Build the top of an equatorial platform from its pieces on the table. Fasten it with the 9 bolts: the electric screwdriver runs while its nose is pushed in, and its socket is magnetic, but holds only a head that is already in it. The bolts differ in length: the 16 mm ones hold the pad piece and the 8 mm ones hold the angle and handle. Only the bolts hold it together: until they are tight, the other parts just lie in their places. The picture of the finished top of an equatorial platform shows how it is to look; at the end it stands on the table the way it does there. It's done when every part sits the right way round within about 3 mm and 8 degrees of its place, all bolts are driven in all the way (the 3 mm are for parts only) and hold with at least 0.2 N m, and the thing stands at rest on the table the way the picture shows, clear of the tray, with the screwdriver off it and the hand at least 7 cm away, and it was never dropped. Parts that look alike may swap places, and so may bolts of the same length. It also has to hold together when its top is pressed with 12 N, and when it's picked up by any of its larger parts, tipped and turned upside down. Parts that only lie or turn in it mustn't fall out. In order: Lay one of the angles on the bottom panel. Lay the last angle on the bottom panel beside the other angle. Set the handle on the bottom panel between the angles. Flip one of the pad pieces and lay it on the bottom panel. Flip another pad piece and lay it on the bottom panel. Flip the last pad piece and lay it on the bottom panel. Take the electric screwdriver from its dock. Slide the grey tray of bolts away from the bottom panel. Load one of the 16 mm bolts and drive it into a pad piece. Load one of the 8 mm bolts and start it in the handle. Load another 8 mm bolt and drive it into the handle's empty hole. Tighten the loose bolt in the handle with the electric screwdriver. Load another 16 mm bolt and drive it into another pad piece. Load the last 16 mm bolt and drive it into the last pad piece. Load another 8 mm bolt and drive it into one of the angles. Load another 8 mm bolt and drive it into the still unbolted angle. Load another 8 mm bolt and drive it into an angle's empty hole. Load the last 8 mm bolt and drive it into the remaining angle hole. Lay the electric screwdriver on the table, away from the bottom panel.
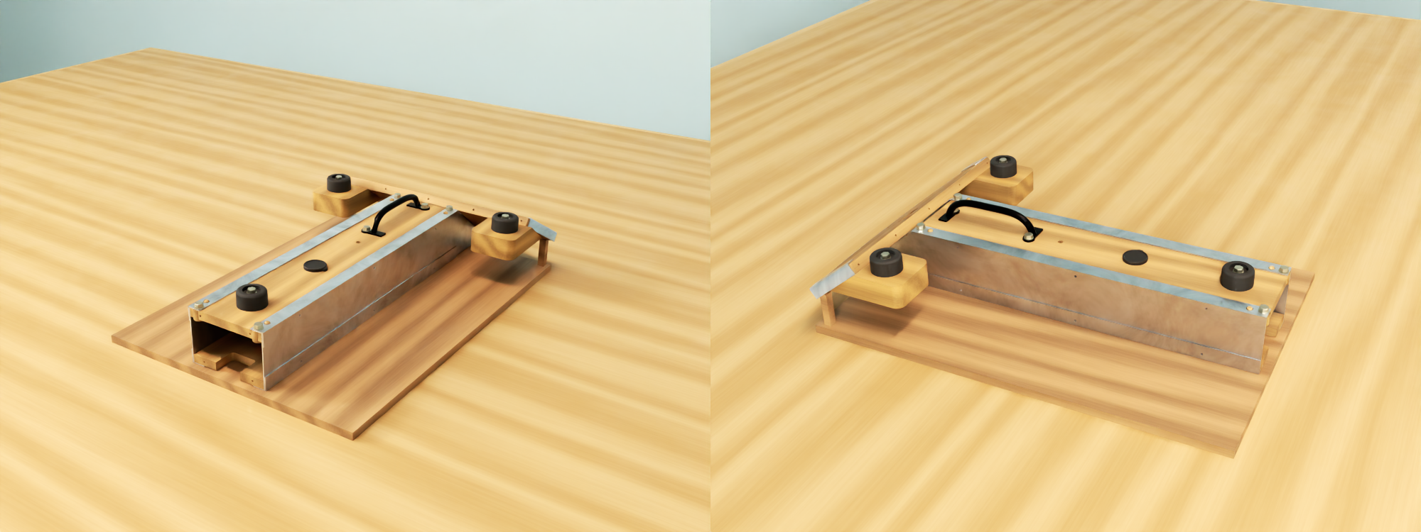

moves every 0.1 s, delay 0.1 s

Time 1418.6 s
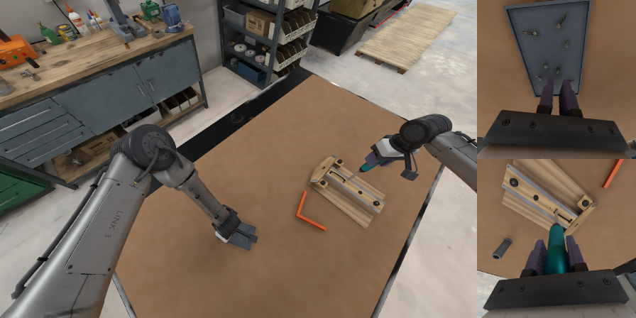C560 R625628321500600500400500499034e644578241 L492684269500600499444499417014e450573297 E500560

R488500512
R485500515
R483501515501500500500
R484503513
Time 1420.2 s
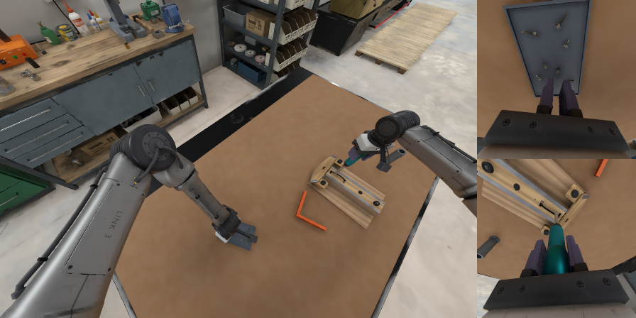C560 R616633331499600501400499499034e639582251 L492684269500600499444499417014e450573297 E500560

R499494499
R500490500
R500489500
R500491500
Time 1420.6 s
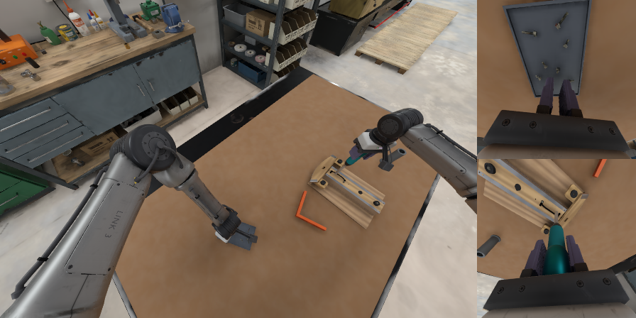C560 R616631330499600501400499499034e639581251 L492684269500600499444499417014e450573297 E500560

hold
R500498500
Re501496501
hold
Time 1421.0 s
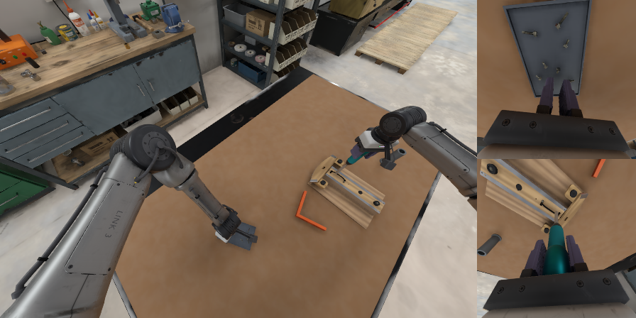C560 R616629330499600501400499499034e639580251 L492684269500600499444499417014e450573297 E500560

R500498500
hold
hold
hold
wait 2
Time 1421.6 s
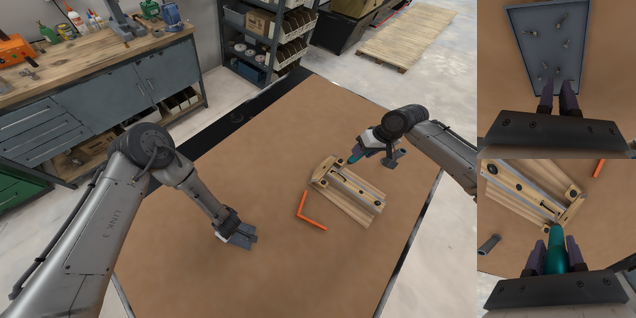C560 R615630333499600501400499497034e640580254 L492685270500600499446499416014e449574297 E500560

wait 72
L500500500500500500495
L500503500
L501506500
L502509500501499500500
L502510500
L501509499e497511499
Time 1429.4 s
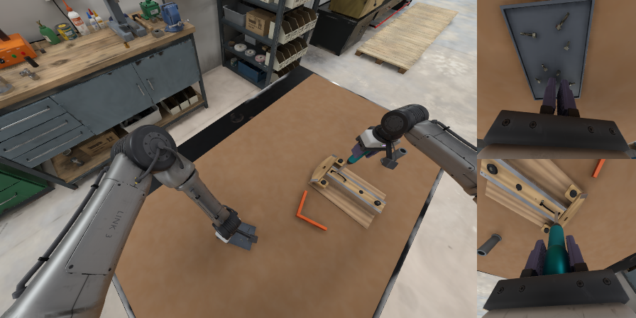C560 R615630333499600501400499497034e640581254 L492687270500600500446499416008e450576297 E500560

L500506500
L500504501
L500503501
hold
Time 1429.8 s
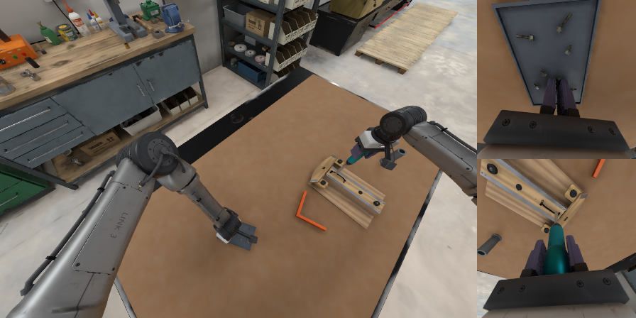C560 R615632333499600501400499497034e640581254 L492692270499600500446499416008e449581296 E500560

hold
hold
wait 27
L500501500500500500492
hold
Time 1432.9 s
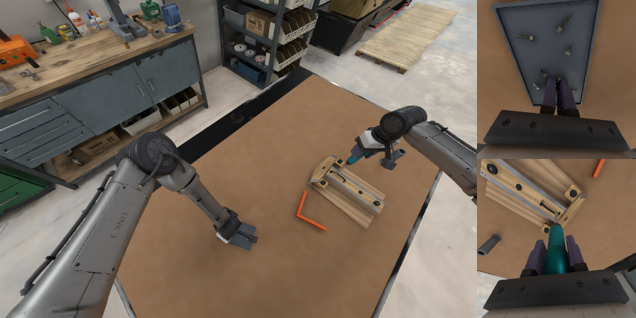C560 R615631333499600501400499497034e640581254 L492691270500600500446499416008e449581296 E500560

hold
hold
hold
hold
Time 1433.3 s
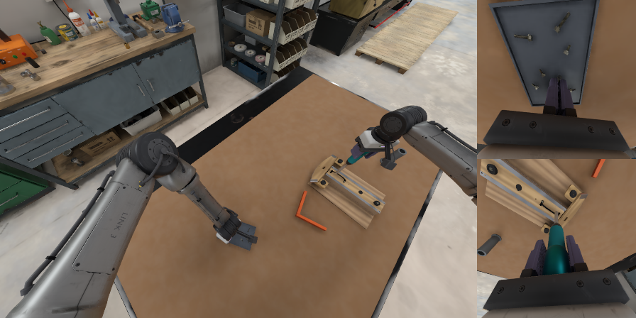C560 R615631333499600501400499497034e640581254 L492691270500600499446499416002e449581296 E500560

hold
hold
hold
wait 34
L501500501
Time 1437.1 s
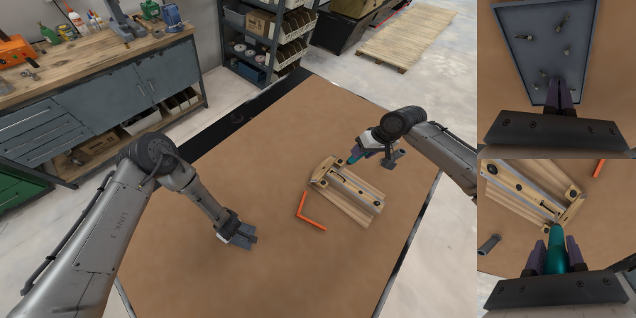C560 R615631333499600501400499497034e640581254 L492691270500600499446499416002e449581296 E500560

R501497500 L501498501
R499494499 L501495502
R495492497 L501492502500499498500
R489490496 L503490504499497494500
R482489493 L506488507499495489500
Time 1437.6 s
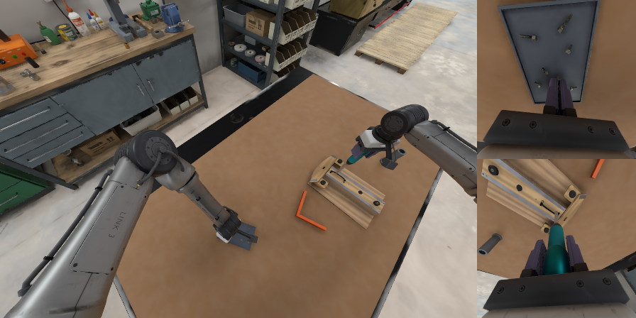C560 R614630332499600501400500497034e640580254 L493689271501600500447500415002e448579297 E500560

R475489490 L508488509498493484500
R466492487 L510490511497491479500
R460494485 L512493513497490475500
R460495485 L512494515496489474500
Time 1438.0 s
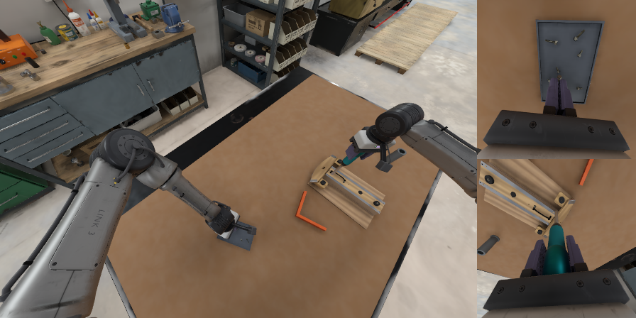C560 R603625328500600501400500497034e640580253 L496684274524597498457509410002e433580296 E500560

R461494486 L512494517495489473500e449530482
R459493484 L514494517494489472500e457530481
R457493482 L514494517493490472500
R458494483 L513493516491491472500
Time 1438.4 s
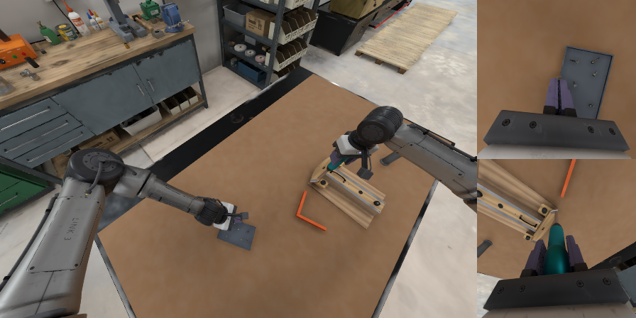C560 R585623321500600501400500497034e638580256 L501681282560580499478516404002e412592289 E500560

R459495484 L511492515490492472500
R458495485 L511491514491493474500
R457495485e483500521 L513491513492494477500e490536475
R459495486 L515491511493496480500
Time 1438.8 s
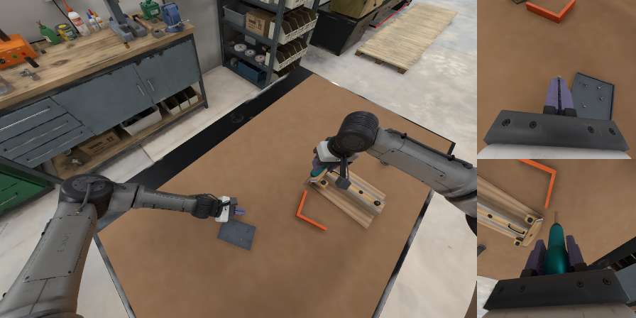C560 R567620313499600501400499497034e633581263 L506677288587549499494508400002e401607279 E500560

R461495486 L515493508494497485500
R462496485 L514494505496498491500
R461496485 L512495503498499495500
R459496484 L508497501
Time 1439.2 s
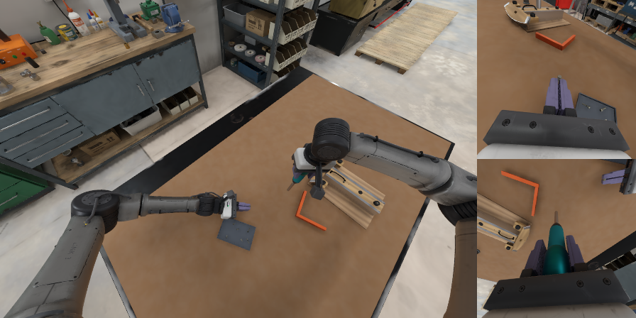C560 R549619306499600501400499497034e624583272 L512674292596528500500500400002e402618273 E500560

R457495484e470499524 L505499500
R458494485
R461494486
R465497486
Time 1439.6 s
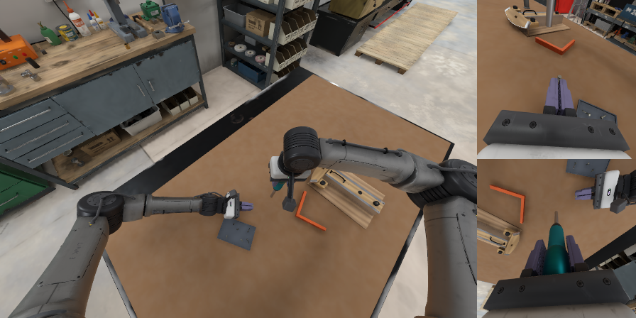C560 R531615297499600501400499499034e611581280 L515672291596526499499499400002e403617273 E500560

R470501488
R477507490
R485511493
R492513496
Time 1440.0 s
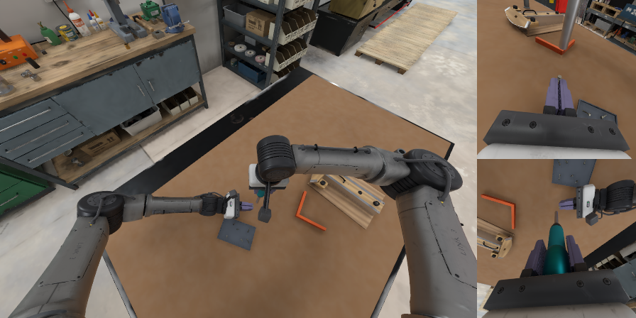C560 R518616292499600501400499499034e599583286 L515672291596527499499499400002e404617273 E500560

R497512499
R499508500
R500504500
hold
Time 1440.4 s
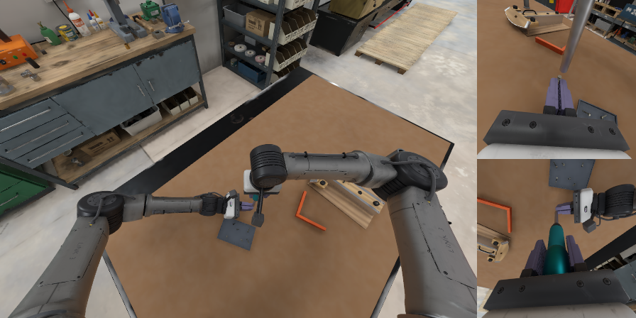C560 R515622291499600501400499499034e597586287 L515672291596527499499499400002e403617273 E500560

hold
hold
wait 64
R500501500
R500502501
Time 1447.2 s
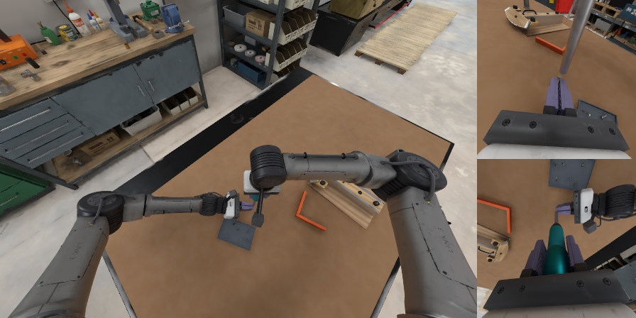C560 R515622291499600501400499499034e597587286 L515672291596527499499499400002e403617273 E500560

R500503501
R500504501 L500499500
R500504501
R499503501
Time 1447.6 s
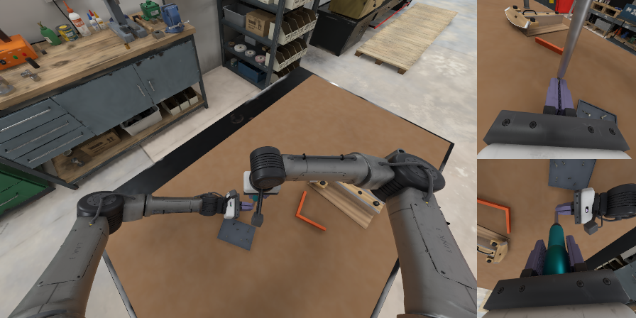C560 R515624291499600501400499499034e597588286 L515671291596526499499499400002e403617273 E500560

R499502500
R499501500
hold
hold
hold
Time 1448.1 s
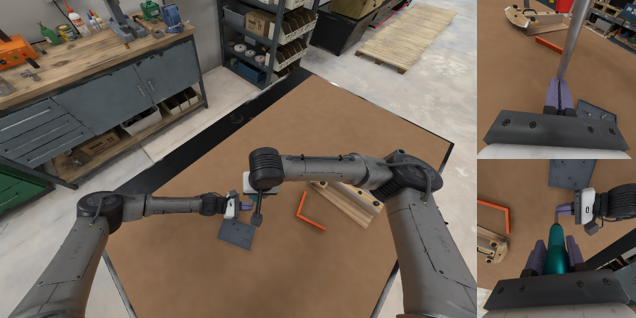C560 R515625291499600500400499499034e597588286 L515672291596527499499499400002e403617273 E500560

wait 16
R499500500
R499498501
R499498501
hold
hold
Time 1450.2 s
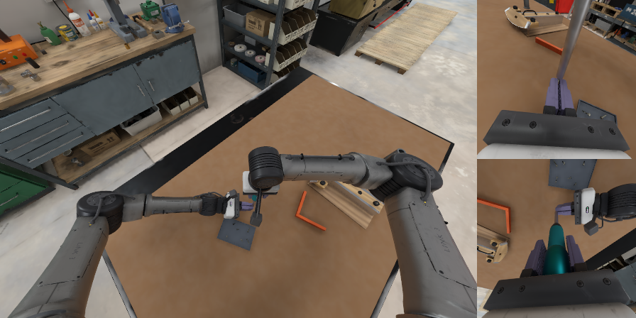C560 R515624291500600500400500499034e597588286 L515671291596526499499499400002e403617273 E500560

R499501500
R500503501
R500504501
R500505501
R500506501
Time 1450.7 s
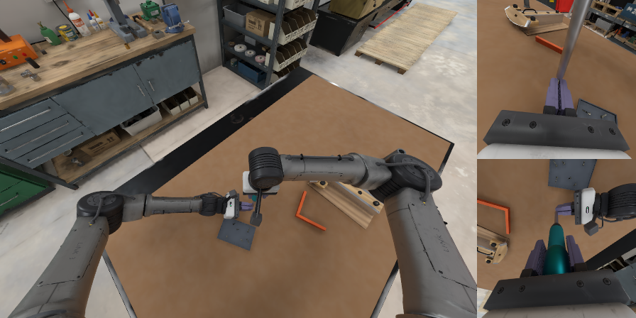C560 R515625291500600500400500499034e597588286 L515672291596527499499499400002e403617273 E500560

hold
hold
hold
hold
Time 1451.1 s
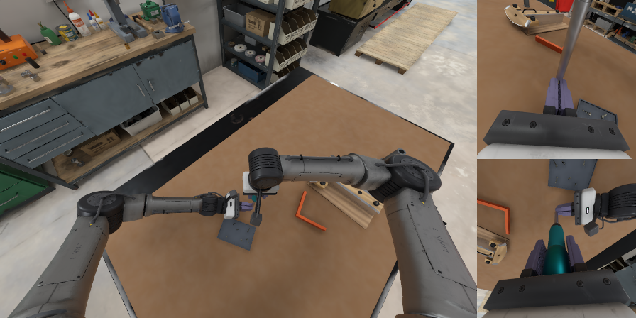C560 R515626291499600500400499499034e597589286 L515672291596527499499499400002e404617273 E500560

hold
hold
R500500500
R500497500
hold
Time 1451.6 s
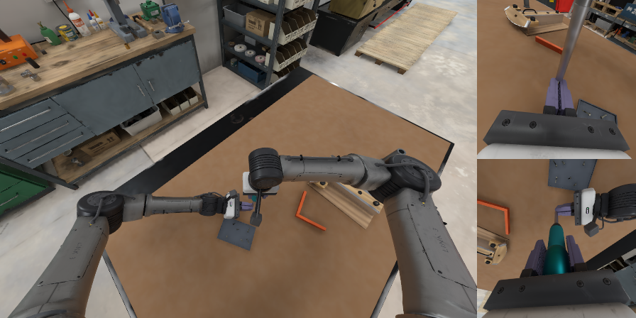C560 R515626291499600500400499499034e597589286 L515672291596527499499499400002e403617273 E500560

hold
hold
R500499500
hold
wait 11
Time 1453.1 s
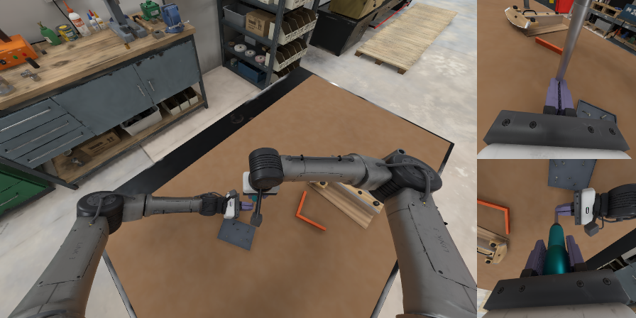C560 R515625291499600500400499499034e597589286 L515671291596526499499499400002e403617273 E500560

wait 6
L500501500500500500514
L500501500500500500510
hold
hold
hold
hold
hold
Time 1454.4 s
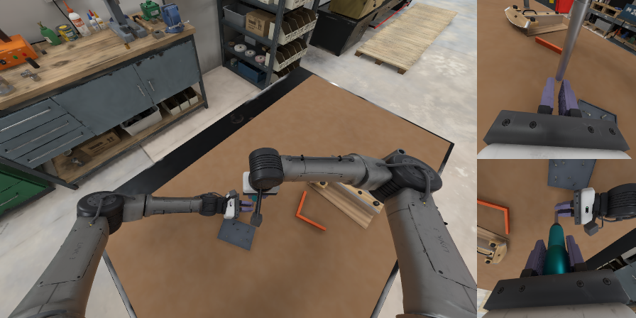C560 R515625291499600501400499499034e597589286 L515672291596527499499499400012e403617273 E500560

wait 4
R500499501
R500498501
R500495500 L497500501
R500493499 L494501501
R500491500e500492503 L490502500
R500490500 L488503499
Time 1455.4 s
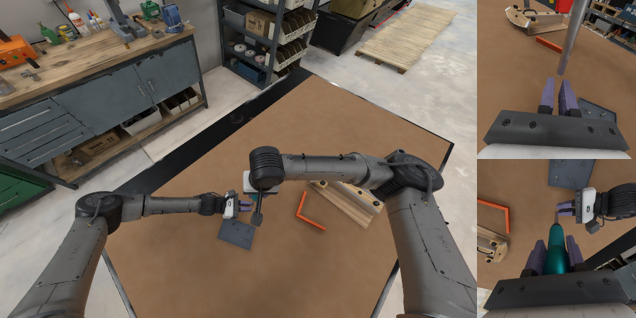C560 R515623291499600501400499499034e597588286 L513672291596526499499499400012e403616273 E500560

R501490500 L486503499
R500492500 L487502500
L490503500
L494502501
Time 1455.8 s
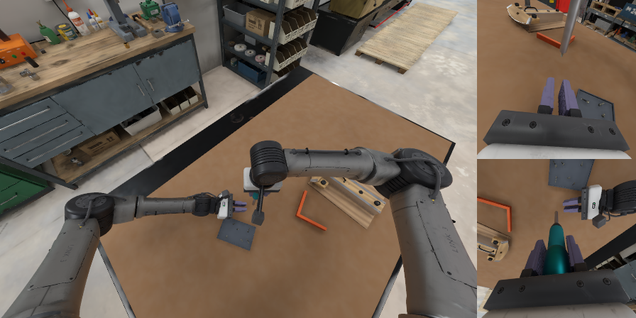C560 R515621293499600501400499497034e597586290 L507674292596527500500499400012e398617271 E500560

hold
hold
L500500500
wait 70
R502499501
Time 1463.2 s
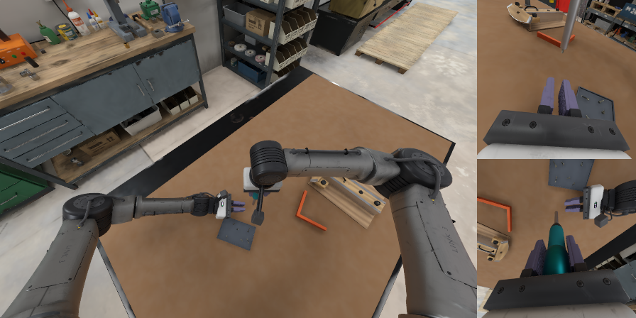C560 R515621293499600501400499497034e597586290 L506675292596526500500499400012e397617271 E500560

R505499502 L501500501498499501500
R511499504 L503499502495497502505
R518500508 L506498503491494503500
R526501512 L510498503486491505500
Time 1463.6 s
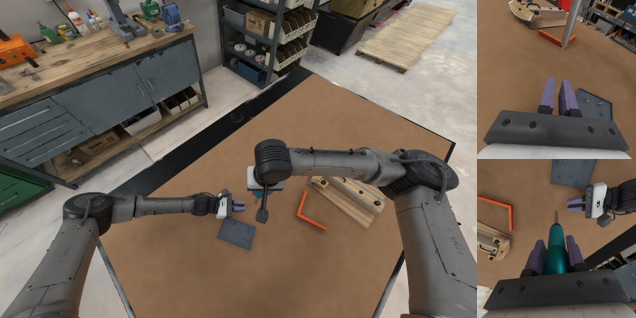C560 R518621294499600501400499497034e599586289 L507675293596529502504494400012e398617271 E500560

R534501516 L512499502482489507500
R541502519 L514499501478487508505
R543502521 L514499502475484508497
R544502521 L513499502475483509500
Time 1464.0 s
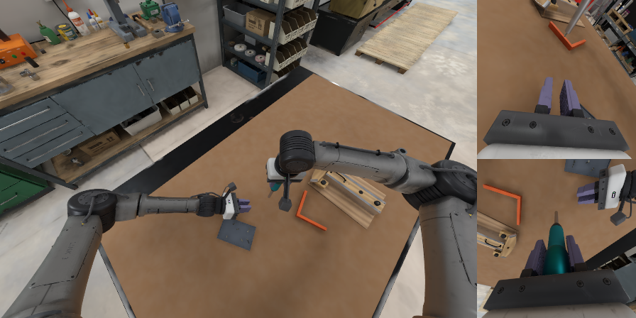C560 R534623302499600500400499497034e612585282 L512674294591540509523466409017e400616273 E500560

R545502521e529493477 L512500500476483509500
R546501520 L511501499476482508500e508516492
R545499518 L510502496476481508500
R545499518 L508502494476481509500
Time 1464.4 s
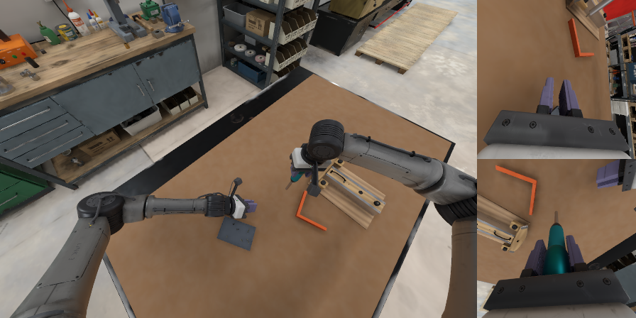C560 R554624311499600501400499497034e625583272 L517675294582555514551441437014e404620273 E500560

R545500518 L506502493478481509500
R543500518501500499500 L506503492479481509500
R540501518 L505504490479479510500
R539501518 L504503489480479510500
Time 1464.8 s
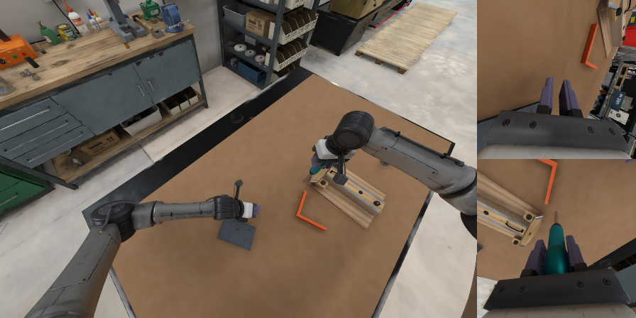C560 R573624319500600501400500497034e633582263 L520677290569571515572434478014e409628269 E500560

R539500518 L503503490482480510500
R541500518e507495490 L501502490483479510500
R545502518 L499502488484479511500
R546505518 L497502485485479512500
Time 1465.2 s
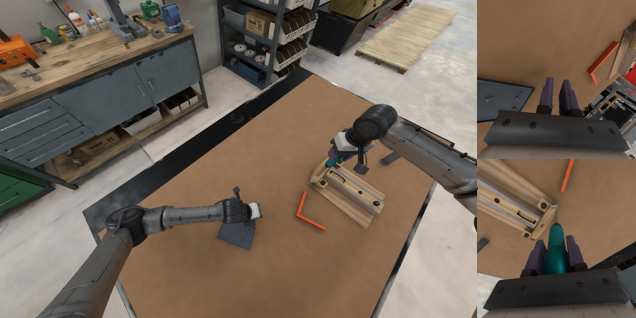C560 R591623325500600501400500498034e636579255 L521675284553584512582446520014e416632266 E500560

R544505520 L496503483485477513500e517515496
R539504519501501500500e500499501 L495502483486476514500
R531507515 L495502483488476514500
R524509511 L494501483490477514500
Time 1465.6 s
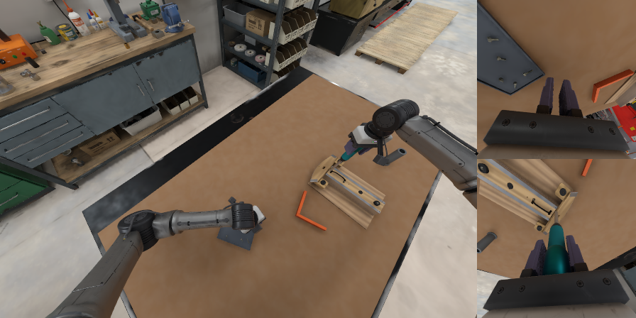C560 R609628336499600502400499498034e637581257 L519679277531595508575470559014e423639264 E500560

R515512507 L491503481491477515500
R509511505 L491504483493479515500
R504508503 L492506487496483512500
R501504502 L494507492498488509500
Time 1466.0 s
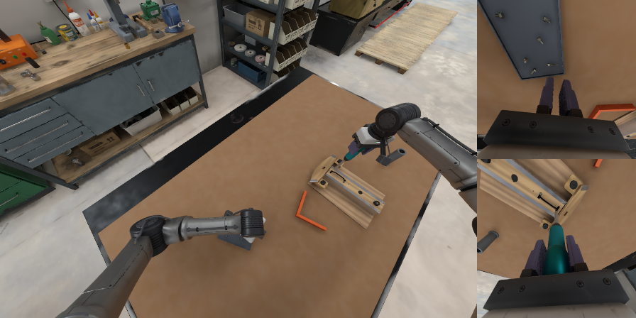C560 R616631336500600502400500499034e636580255 L515678268509600502557493582014e430641261 E500560

L495509495498492506500
R499500500 L497509497499495504500
L499507498
L500505500500500500500
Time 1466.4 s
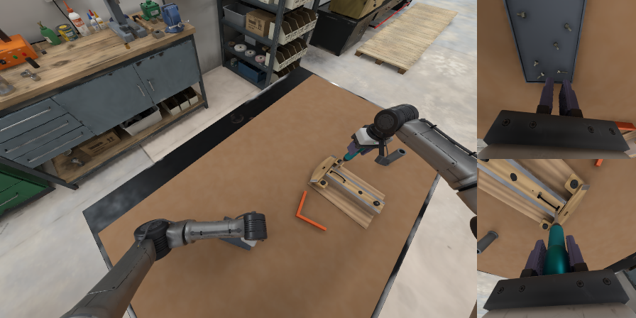C560 R616632336500600502400500499034e636581255 L513681266500600501547499588014e433643258 E500560

hold
hold
hold
hold
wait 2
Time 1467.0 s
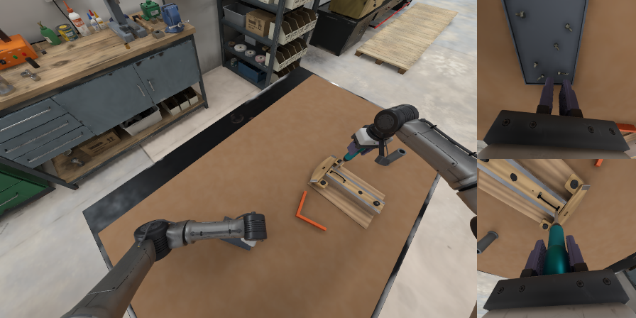C560 R616632336500600502400500499034e636581255 L513682266501600501548499588014e433643258 E500560

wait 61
R500500500
R500501500
R499503500
R498506501
R498506501
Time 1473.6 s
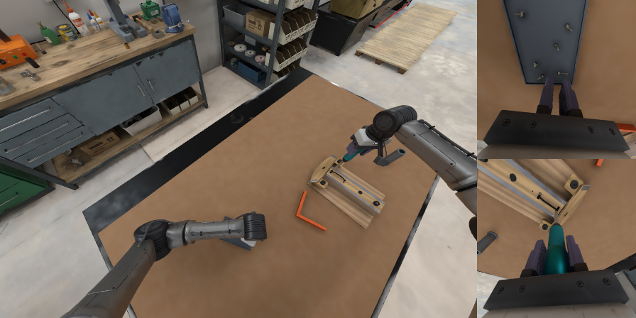C560 R616633336500600502400500499034e636581255 L513682266501600501548499588014e433643258 E500560

R499504500
R500503500
R500504500
hold
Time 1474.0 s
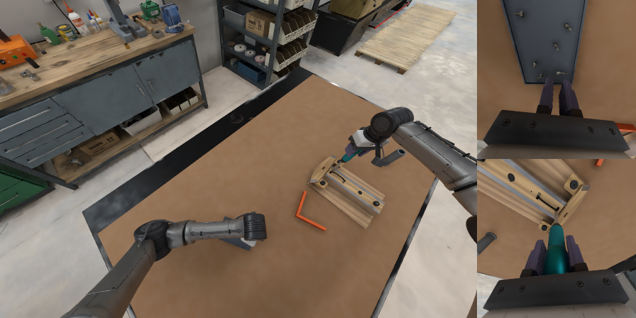C560 R615635336500600501400500499034e636582255 L513682266501600501548499588014e433643258 E500560

R499503500
hold
hold
hold
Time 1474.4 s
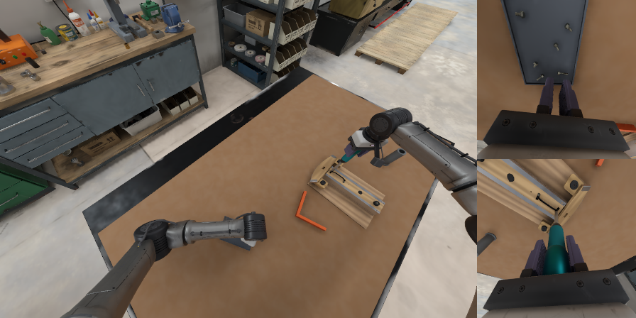C560 R615635336500600501400500499034e635582256 L513682266501600501548499588014e433643258 E500560

hold
hold
hold
hold
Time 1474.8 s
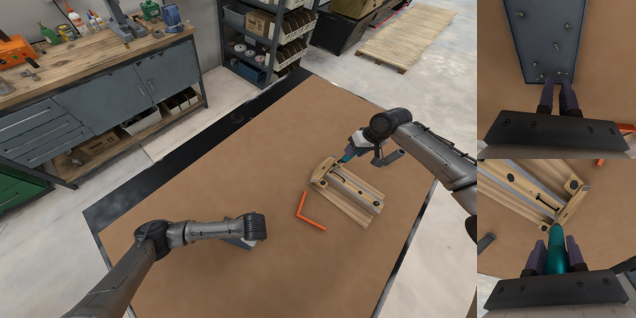C560 R615635336500600501400500499034e635582256 L513682266501600501548499588014e433643258 E500560

hold
hold
hold
hold
